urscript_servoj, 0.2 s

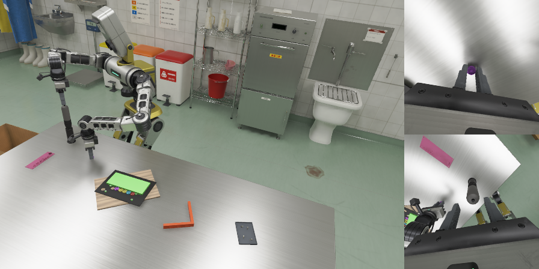R joints 103 10 -83 81 -79 101 -91, 442 8 273, 0 0 -100, -28 -96 0, 56. L joints 63 52 -78 103 -108 84 29, 426 238 26, 0 1 -100, -35 -93 0, 19. Torso joints 364. Base. Camera 902 1476 986, -62 -57 -53, -71 70 9
servoj([1.7927, 0.1774, -1.4539, 1.4144, -1.3757, 1.7581, -1.5939]) # right
rq_move(126) # right
servoj([1.0954, 0.9081, -1.3631, 1.7989, -1.8922, 1.4699, 0.5144]) # left
rq_move(210) # left
set_torso([0.364])
set_base([0.000, 0.000, 0.0000])

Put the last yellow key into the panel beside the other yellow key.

servoj([1.1335, 0.9391, -1.3316, 1.8215, -1.8482, 1.5197, 0.5312]) # left
rq_move(233) # left
set_base([0.000, 0.000, -0.0001])
